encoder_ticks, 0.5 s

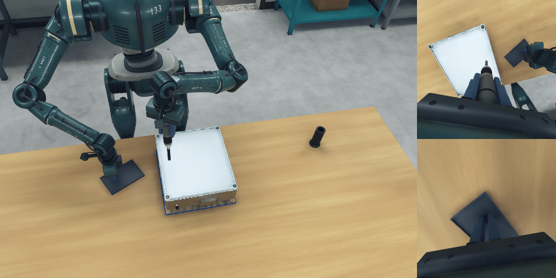R joints 49 38 -82 91 57 -73 144, 416 -178 775, 0 0 -100, -100 -4 0, 9. L joints 71 14 -60 91 70 -114 36, 467 39 1069, 1 0 -100, -52 -85 -1, 30. Torso joints 475. Base. Camera 1211 -20 1978, -60 16 -79, 21 98 4
2600,2480,1110,3084,2691,1220,3683,9,2855,2207,1368,3078,2840,749,2454,30,475,0,0,2048

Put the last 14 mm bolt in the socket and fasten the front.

2599,2478,1109,3080,2691,1222,3681,2,2856,2207,1370,3075,2844,748,2453,0,475,0,0,2048
